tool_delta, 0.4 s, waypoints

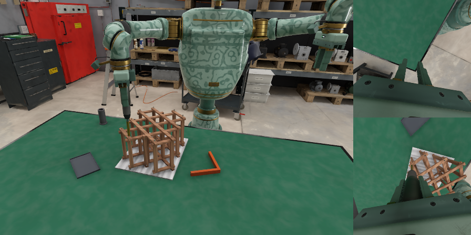R -183 299 690, 2 100 0, -21 1 98, 34. L 556 182 785, 0 100 0, 3 0 100, 26. Base. Camera 628, 1 47 88, 100 -2 0

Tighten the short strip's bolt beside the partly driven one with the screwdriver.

R501499501500500500490 L500500500 B500500500
